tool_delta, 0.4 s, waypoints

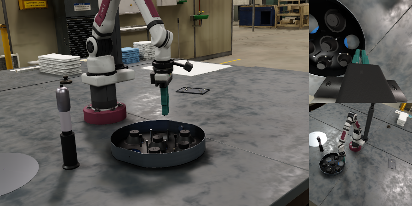R 21 346 1140, 1 99 11, 27 -11 96, 6. Camera 435, -1 27 96, 100 5 0

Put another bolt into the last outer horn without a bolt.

R541415500508507534497
